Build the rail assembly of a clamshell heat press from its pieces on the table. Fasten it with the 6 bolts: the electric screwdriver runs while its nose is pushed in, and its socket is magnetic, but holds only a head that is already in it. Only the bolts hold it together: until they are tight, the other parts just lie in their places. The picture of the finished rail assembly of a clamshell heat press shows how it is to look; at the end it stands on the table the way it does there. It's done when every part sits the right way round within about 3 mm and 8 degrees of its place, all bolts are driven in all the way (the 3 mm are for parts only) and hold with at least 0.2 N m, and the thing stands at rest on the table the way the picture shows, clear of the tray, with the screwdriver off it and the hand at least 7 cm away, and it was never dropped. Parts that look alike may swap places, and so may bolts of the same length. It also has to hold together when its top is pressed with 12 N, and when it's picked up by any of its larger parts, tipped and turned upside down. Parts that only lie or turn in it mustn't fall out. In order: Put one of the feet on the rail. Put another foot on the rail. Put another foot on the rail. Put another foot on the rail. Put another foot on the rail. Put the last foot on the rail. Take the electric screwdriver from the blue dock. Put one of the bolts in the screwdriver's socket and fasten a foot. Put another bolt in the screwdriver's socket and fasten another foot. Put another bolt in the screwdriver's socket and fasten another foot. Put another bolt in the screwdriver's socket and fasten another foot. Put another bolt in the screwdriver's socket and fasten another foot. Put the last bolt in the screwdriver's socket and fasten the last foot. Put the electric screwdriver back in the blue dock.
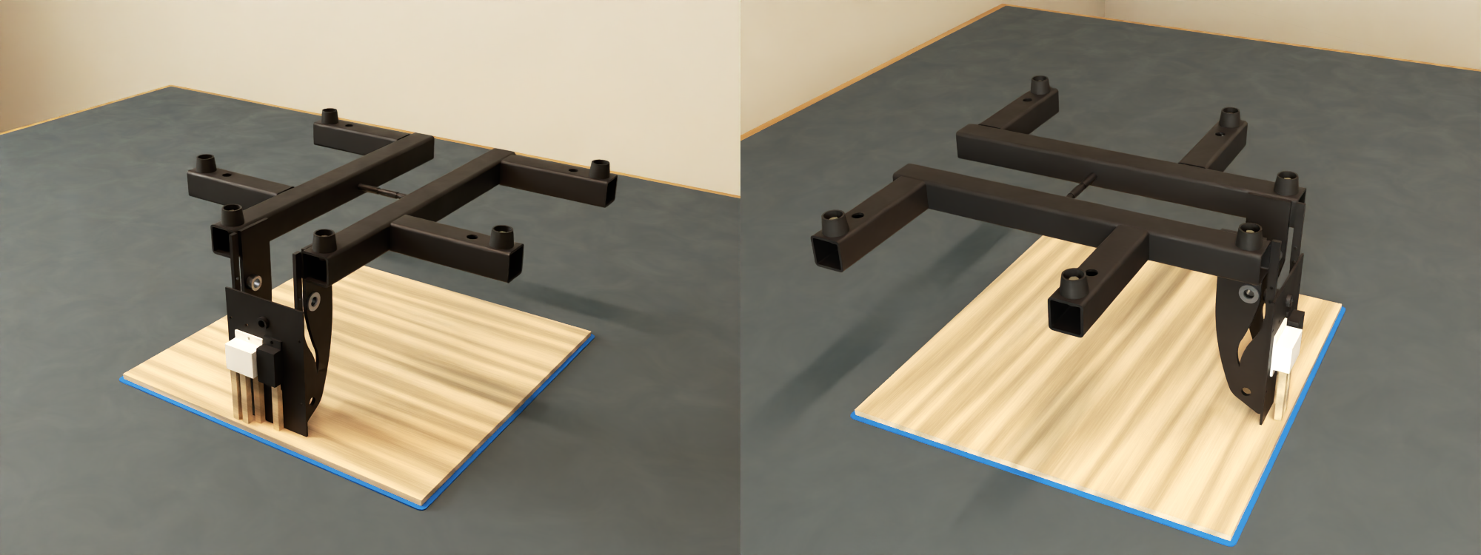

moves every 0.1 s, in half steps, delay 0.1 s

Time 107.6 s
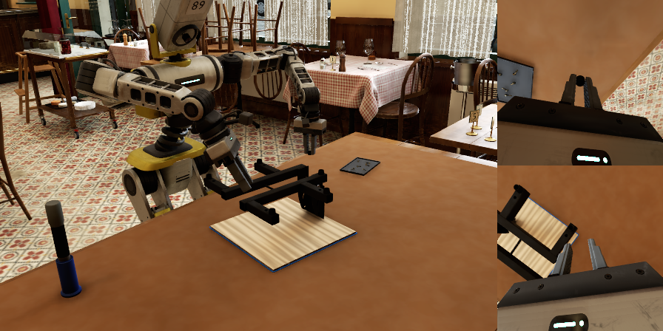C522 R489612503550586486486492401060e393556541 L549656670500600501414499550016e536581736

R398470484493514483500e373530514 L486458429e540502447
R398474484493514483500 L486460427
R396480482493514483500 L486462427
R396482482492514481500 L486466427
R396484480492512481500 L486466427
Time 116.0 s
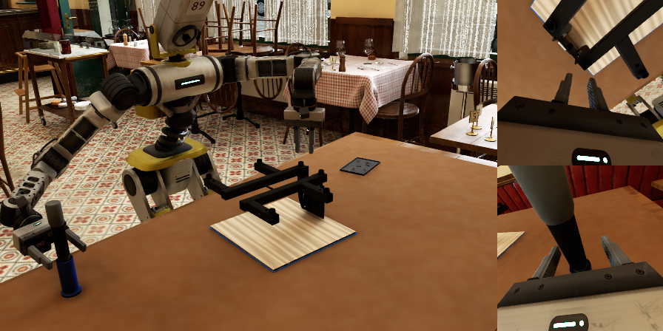C522 R391645486577525442440500420078e345627590 L538624591500600500402500522030e549574664

L545516565502442500500
L545520565502442500500
L545522565500440500500e511502567
Re496494498 L543522565500440500500
L541522563500440500500
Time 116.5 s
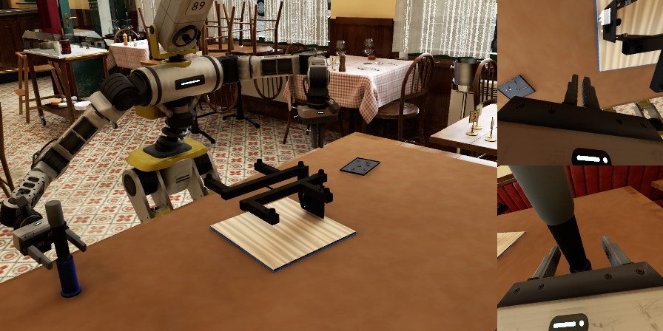C522 R391646486577525442440500420078e344627590 L550630609500600500406500465010e553575683

L541526563500440500500
L543530563502442500500
L541528561502442500500
L539530561500440500500
L541532561500440500500
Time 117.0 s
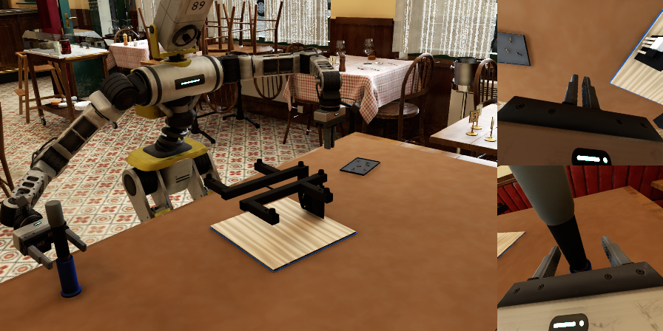C522 R391645486577525442440500420078e344626590 L562637626500600501440500420010e552578699

L541534561500442500500
L541534559500442500500
L539534559500440500500
L541536559500440498500
L541540559502442500500
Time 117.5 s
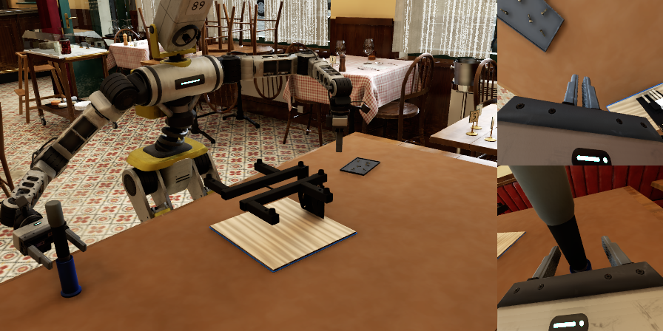C522 R391645486577525442440500420078e344626590 L574647645500600500499500400010e550581711

L538544555500442500500
L538546553500440500500
L536546553500442500500
L532548548500446498500
L523548536500452498500
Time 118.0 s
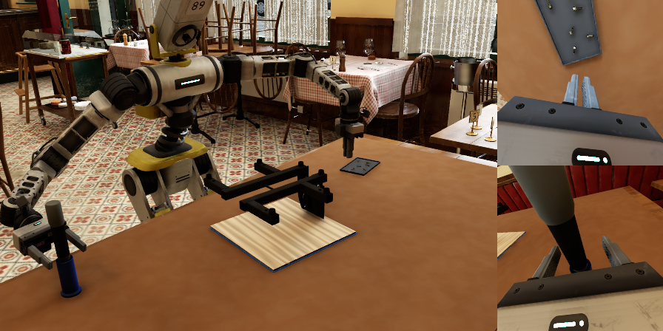C522 R391645486577525442440500420078e344626590 L583659658500600500548500412010e547584717

L516544525500460500500
L509538513500472500500
L502530504
L500518500
L498508500
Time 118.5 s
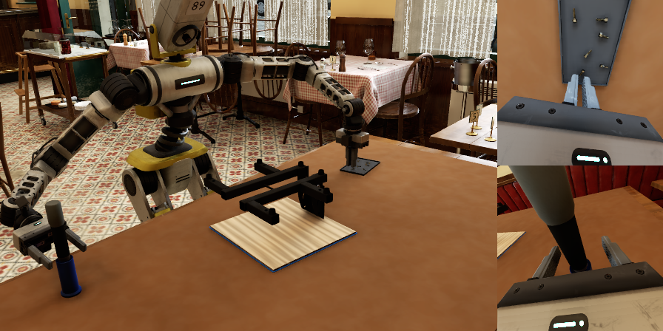C522 R391645486577526442440500420078e344626590 L586669663500600500569500428010e547587717

hold
hold
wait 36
R500500500500500500460
R500500500500500500460 L500500500500504500500
R500500500500500500460 L502500500500512500500
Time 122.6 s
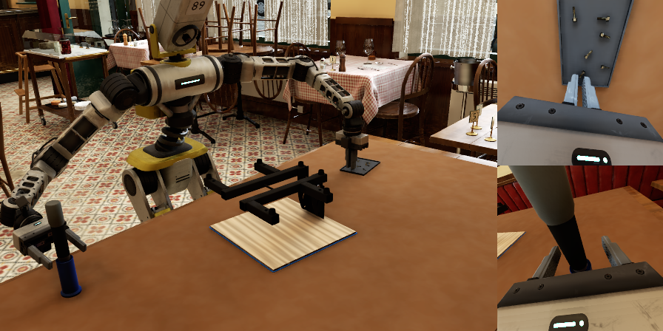C522 R391645486577526442440500420078e344626590 L586670663500600500569500427010e547587717

L502500500500518500500
L500500500500520500500
R500500500500500500460 L500506502500514500500
R498500496500500500461 L500512502
L500514500
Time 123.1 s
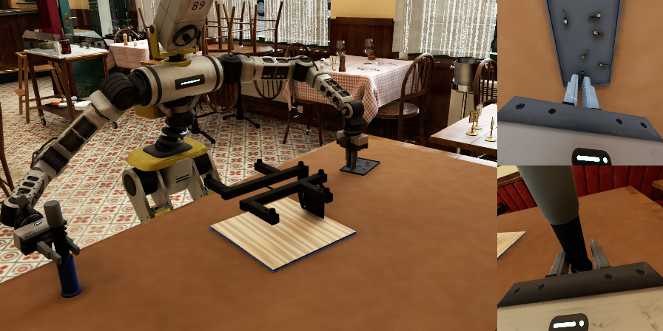C522 R391645487578525442440500420030e344626590 L587671663500600500558500419010e547587717

L500510498
L500506500
hold
hold
hold
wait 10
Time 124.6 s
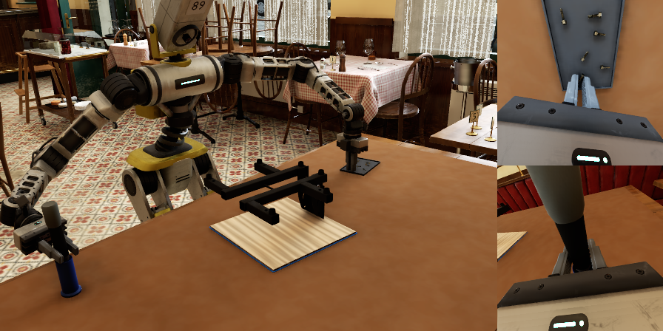C522 R391645487578526443441500419030e344626590 L587672663500600500558500419009e547588716

hold
R496502494
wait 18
L500502498502502500491
hold
L498502500500500500500
hold
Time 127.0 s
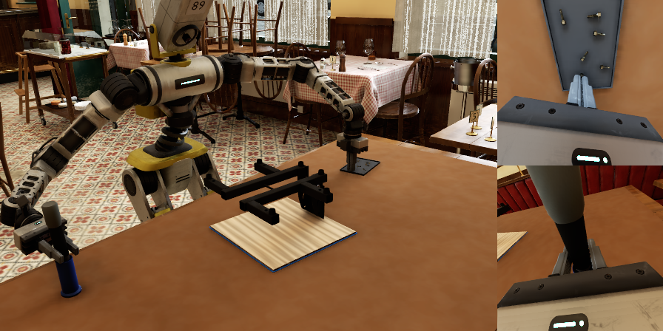C522 R391645487578526443441500419030e344626590 L587672663500600500558500418002e547588716

hold
hold
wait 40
R496492494 L498496498500504502500
R495470492 L496478496500510504500
R495438492 L493460492498522506500
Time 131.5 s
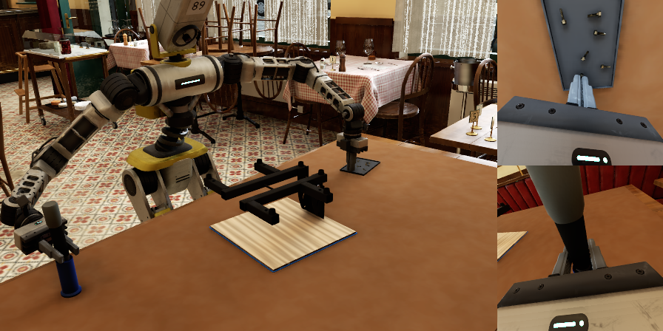C522 R391643487578526442440501420030e343625590 L586671663499600500555501416002e547588716

R498408496 L483454483497538512500e502482498
R504394504500498500500e471456494 L474454474493550515500
R511392509500490500500 L469458466491554517500
R524400522500480498500 L465462465491554517500
R545412541500470498500 L463466461489554517500
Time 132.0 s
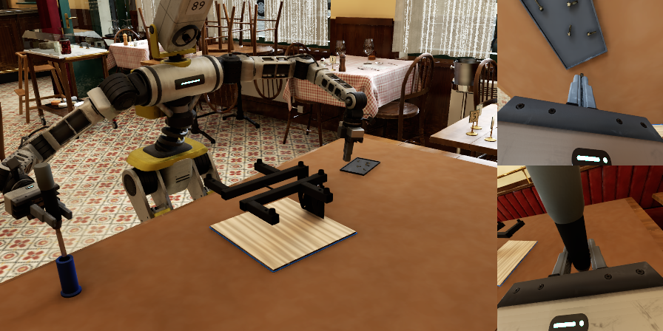C522 R393617489582526448446500416030e336613587 L579658656485599498513500401002e548585714

R563428555500464498500e500482478 L461470461487554515500
R573438562500462496500 L461470461485552515500
R575446566500462496500 L461470461483552515500
R576452570500462496500e506490475 L459472461483552515500
R576454570500462494500 L459472459481552516500e508494475
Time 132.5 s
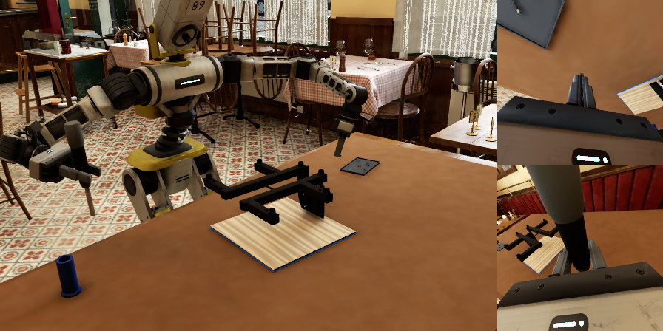C522 R413600506595524480479501402030e337609582 L568650645469595496464484408002e550585709

R576456570498462494500 L457474459479550514500
R576460572500462494500 L457472459477548514500
R578460574499462492500e507456467 L457474461475548514500
R578466574499462492500e503440466 L459476459473548514500e504506474
R574468574497462492500e505430459 L459476459471548514500
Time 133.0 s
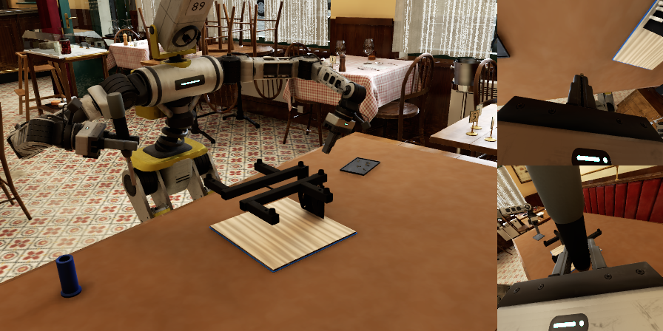C522 R435589526597517515516500401030e338600572 L556642633454589493430459441002e552584702

R574472572499464492500e512428455 L459476461471548514500
R576470572499464492500 L459474459469546512500
R576474574499464492500e536426447 L457476459467544513500
R576476574499464490500 L457476459467544513500
R576478572501464490500e562438441 L457476459465542513500
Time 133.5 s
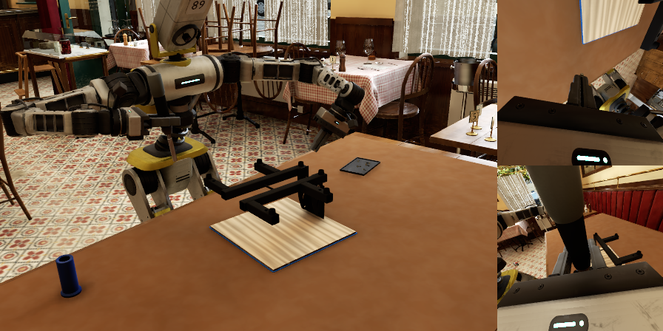C522 R456582547587510549549497413030e347579558 L544636622440580492421439491002e553586694

R576480572501464490500 L457476461463540513500
R576480572501464488500 L457474461463540511500e500510472
R574480574501464486500e594462448 L455474459461540511500
R574488574501466488500 L455478459459538511500
R574492572503466488500 L457480461459536511500
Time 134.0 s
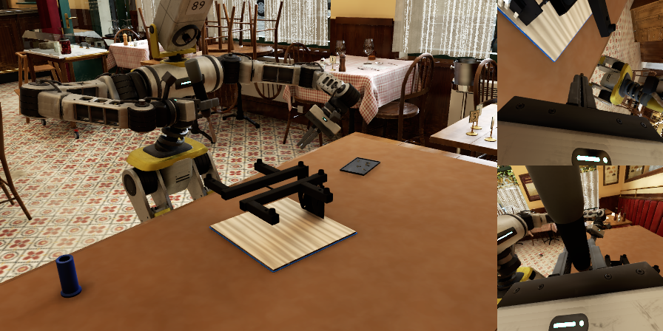C522 R477577567565501576575491435030e371568543 L532629611428569490435438543002e552590686

R574492572503466488500e620486470 L455478463457534511500
R572498571503466488500 L455474463455534512500
R567504567503468488500 L455474463455532512500
R559512558503472488500e610512499 L453474466455530512500
R548518548503476490500 L453476470457528509500
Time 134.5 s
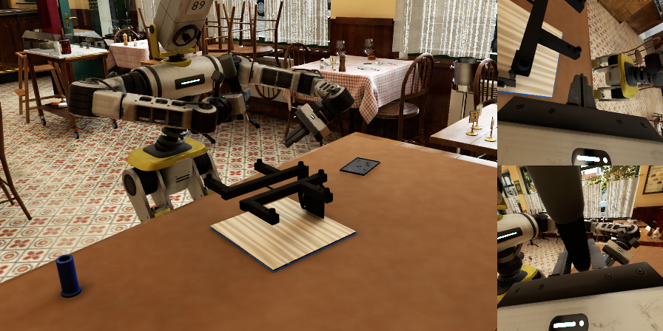C522 R496578586538492592591482462030e404568539 L519622601417555488461459583002e551596678

R537522541503480492500 L460478475460524507500
R526524530502484494500 L466480481470516506500
R516524519500488496500 L473484488484508505500
R507518511500494498500 L481490493
hold
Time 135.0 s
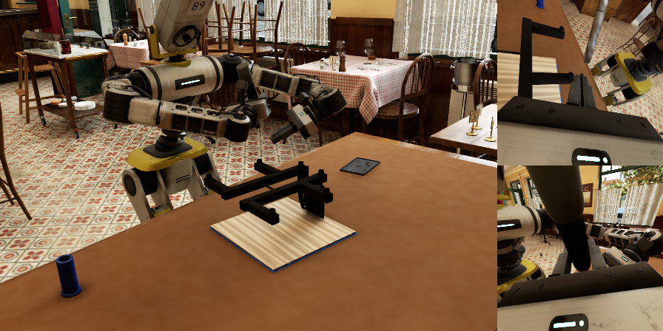C522 R502584594524488596594478474030e419573541 L511618596413548488474478594002e549598674

R500502500
hold
L500500500
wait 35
L498500502
L496498502
L494498500500498502500
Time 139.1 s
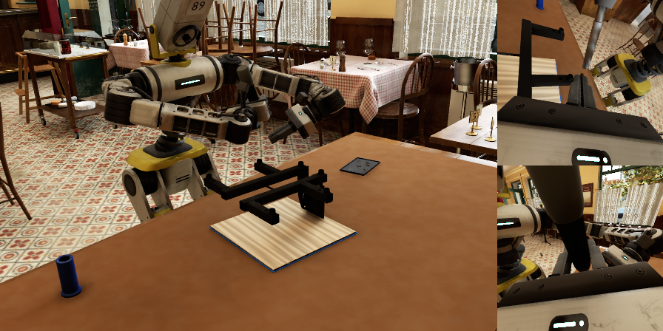C522 R502585593524489596594478474030e419574541 L510617596413548488474478594002e549598674

L494498500
L496498502
hold
L500498500
hold
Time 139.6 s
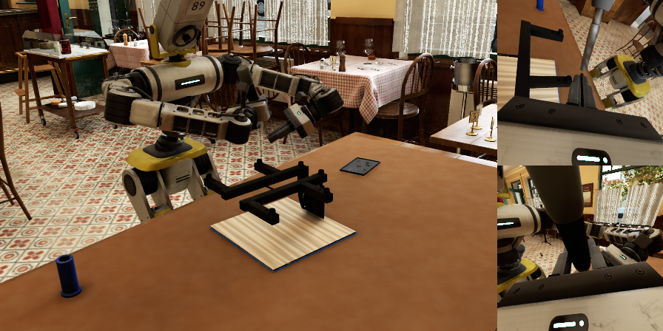C522 R502585593524489596594478474030e419574541 L509617596413547487473477594002e549599675

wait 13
L498496498500500502500
L496490496
L496490496
L498492498
hold
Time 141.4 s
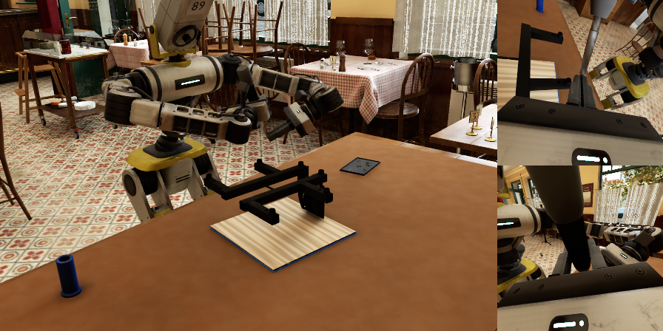C522 R502585593524489596594478474030e419574541 L509615595413547487474477594002e549598674

L502496500
L500496500
L496498500
L496498498
L498500496
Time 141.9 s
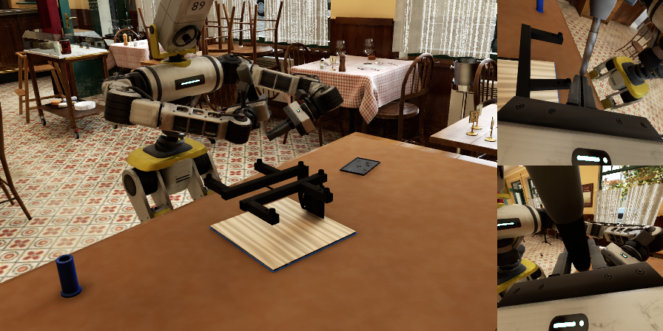C522 R502584593524489596594478474030e419574541 L509615596413547487474477594002e549598674

L500498498
L502496500500498500500
R504498500504510504500 L500496502496488496500
R508500499507526509500e463496491 L500496500491474493500
R508500499509534511500 L498496500491466491500
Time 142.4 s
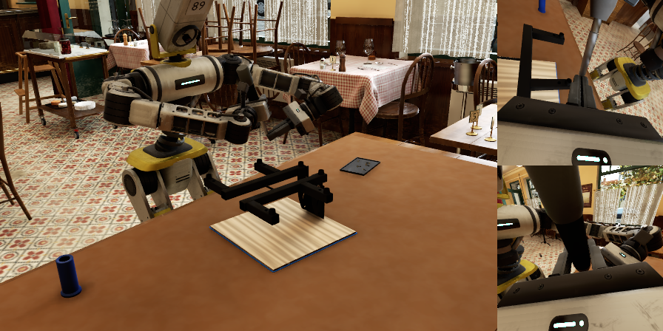C522 R503584593533486593592482465030e415574540 L509615595416549477464481591002e550598679

R508498497509534511500 L498496498489466489500e507488562
R508498495509534511500 L498498498489466489500
R508498495509534511500 L500498500489466491500
R508500493509534511500 L500498500491466489500
R508500493509532511500 L500500500491468489500
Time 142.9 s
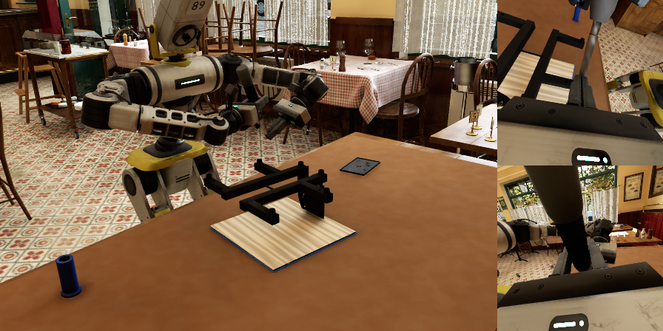C522 R505584592560484578578494438030e402576538 L509615595432554450437493577002e551595695

R506500494505522508500 L500498500493478492500
R502500498
hold
hold
hold
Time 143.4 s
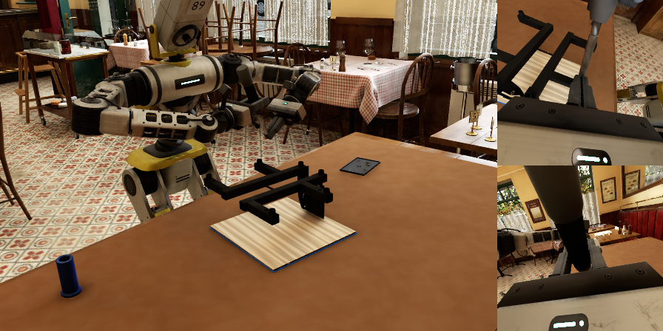C522 R506584591571484569570500428030e398578538 L509615595442555439427499568002e551594699

hold
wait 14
R498500502496494498500 L500500502500508504500
R496500504494480494500 L500500502505522508500
R494500504489468491500e540476503 L500500500509532511500
R492498505489466489500 L500498500509534511500
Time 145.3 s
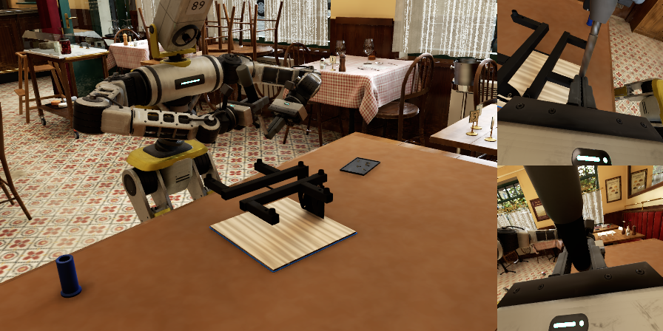C522 R506584592563484576577496436030e403575538 L509615595434554448435494576001e551595693

R494498504491474491500 L500498500507526509500
R496500502
R498500500498496498500 L498500500500504500500
hold
hold
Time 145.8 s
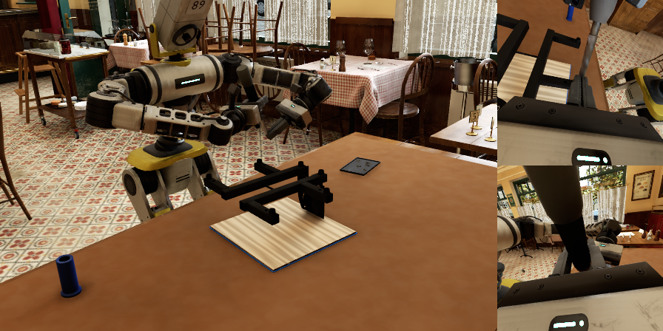C522 R504584592549485586586489450030e408574538 L509614595424552461448488585001e551596688

hold
hold
hold
hold
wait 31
L500500502502500500514
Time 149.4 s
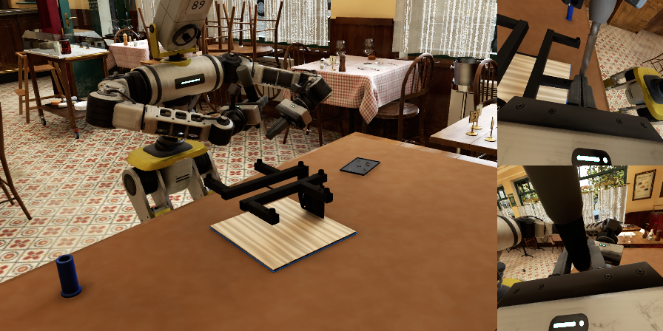C522 R504584592549485586586489450030e408574538 L509614595424552461448488585001e551596688

L500500502502500500508
L498500500500500500500
L500500500
R500496502498500502500 L511502507
R498494502496500504500 L527506518500500496500
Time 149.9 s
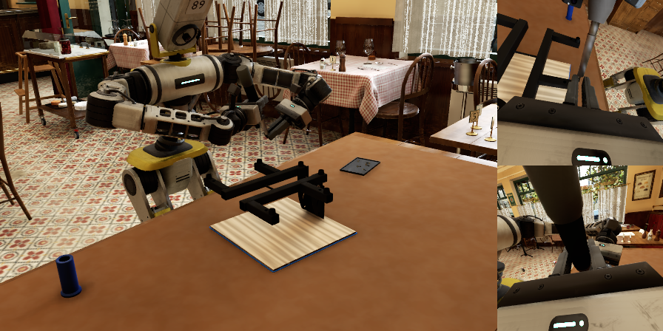C522 R505584592549486586585488449030e408574538 L509615596424552461448487585008e551596688

R498504506491500509500 L547512534501502490500
R503522512483500513500 L564520551503504482500
R505532518479500518500e508464505 L577526560504506476500
R505534518479502520500 L581528566506506473500
R505534516479502520500 L582532568506506473500
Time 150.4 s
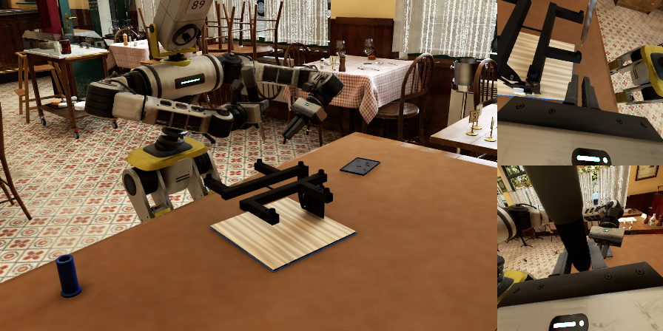C522 R505591596550508586586493450030e409566539 L530621612435568466450495586008e551593699

R503536516477500518500 L582534568506508473500
R503536512479500516500 L582536568506508473500
R502532506485502513500 L580536568508508473500
R500526502491502509500e511486507 L580536568508508473500
R500522502 L580536570508508475500e494486529
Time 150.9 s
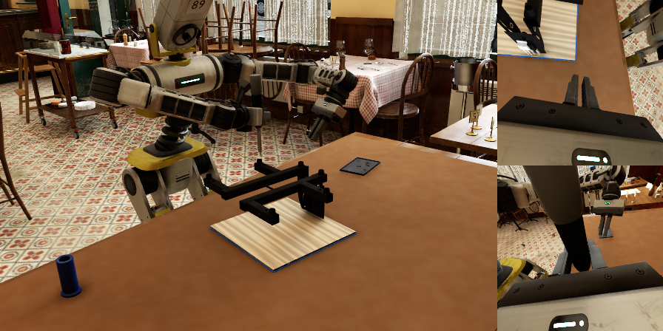C522 R506599598549525583587497450030e412560542 L550630629450583474455501590008e549590709

R500512502 L578540570508510475500
R500504500 L578544570508510473500
L578546570508508473500
L578544568508508475500
L576546568510510475500
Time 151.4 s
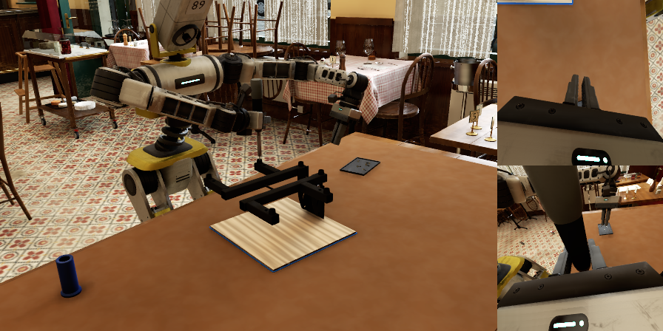C522 R506601598549526583587497450030e413560541 L572642648469594484464504593008e547588716

L575548566510510475500
L573550564510510475500
L571554563510510475500
L563556555510508477500
L550556546509508481500
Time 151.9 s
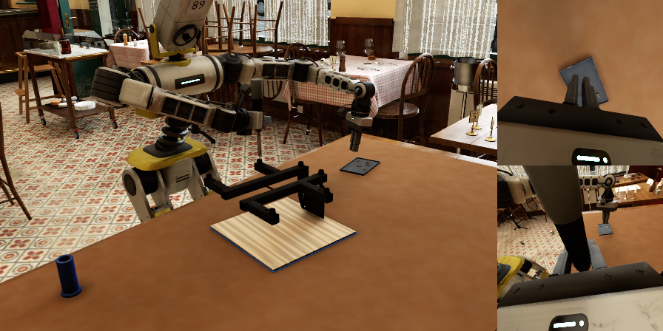C522 R506601598549526583587497450030e413560541 L591656666489599496474502596008e546590718

L537552533507506483500
L524548520507504485500
L511542509505504490500
L504532502
L500520500
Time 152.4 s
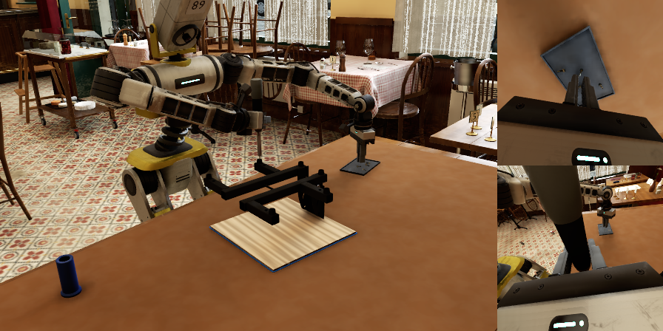C522 R506601598549526583587497450030e413560541 L597669671500600501478499598008e546593717

hold
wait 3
L500500500
hold
hold
hold
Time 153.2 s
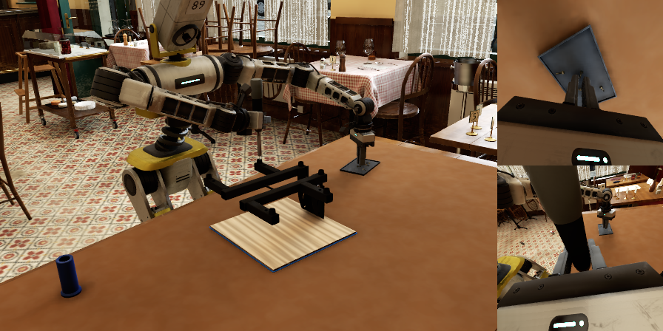C522 R506601598549526583587497450030e413560541 L597670671500600501478499598008e546593717

hold
hold
hold
hold
hold
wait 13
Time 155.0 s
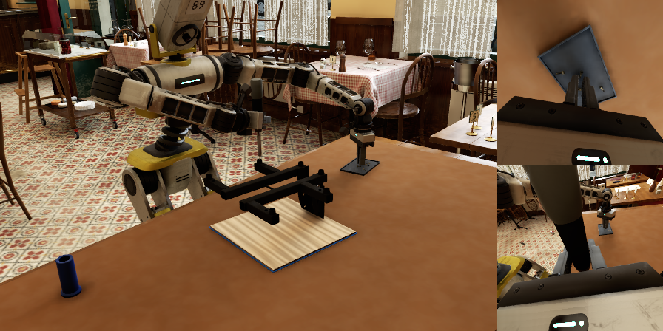C522 R506601598549526583587497450030e413560541 L597670671500600501478499598008e546593717

hold
hold
hold
hold
hold
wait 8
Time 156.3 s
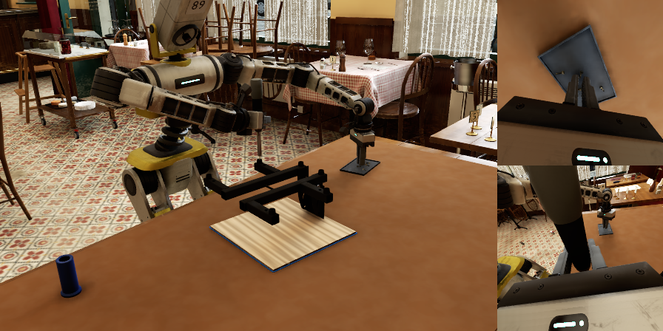C522 R506601598549526583587497450030e413560541 L597670671500600501478499598008e546593717

R498502500
R498504498
R500504498
R500504500
R500504502
R500504500
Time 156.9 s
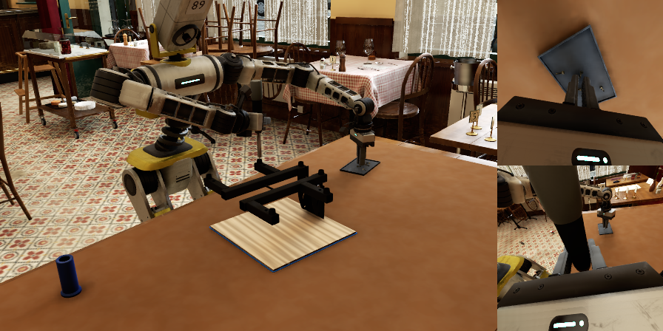C522 R506603598549526583587497450030e413561541 L597670671500600501478499598008e546593717

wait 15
R500502500
R500498500
R500494500
hold
R500496502
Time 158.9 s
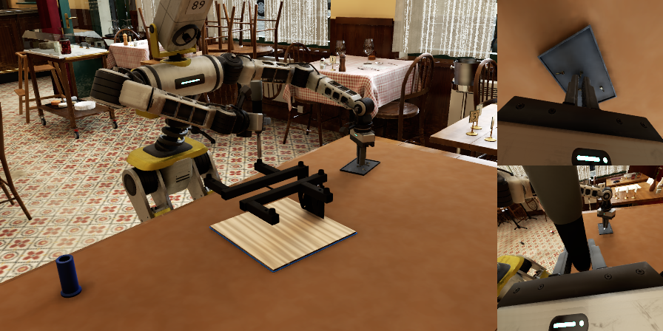C522 R506602598549526583587497450030e413561541 L597670671500600501478499598008e546593717

R500500502
R500502500
R500504500
hold
R500502500
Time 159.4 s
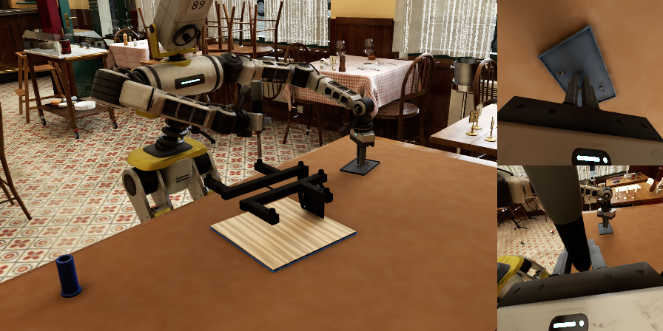C522 R506603598549526583587497450030e413561541 L597670671500600501478499598008e546593717

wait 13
R500498500
R498494500
hold
hold
R500500500
R500502500
